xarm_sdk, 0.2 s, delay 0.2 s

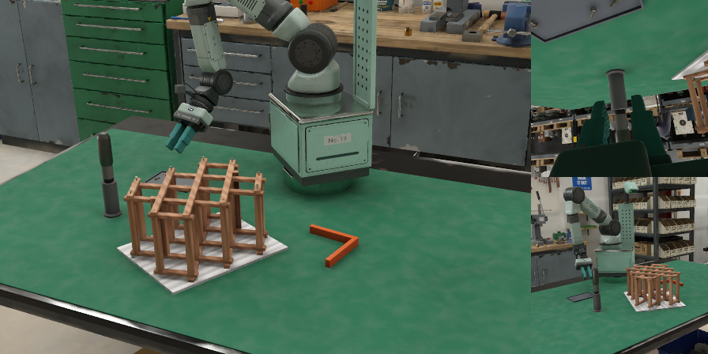R 379 -108 128, 66 38 -64, -52 85 -3, 25. Camera 739 1894 896, -27 -88 -40, -95 31 -3
arm.set_servo_cartesian([379.0, -108.4, 128.0, -177.1, 49.9, -146.4])
arm.set_gripper_position(226)

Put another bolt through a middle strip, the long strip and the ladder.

arm.set_servo_cartesian([378.2, -118.7, 86.2, -178.6, 55.2, -164.4])
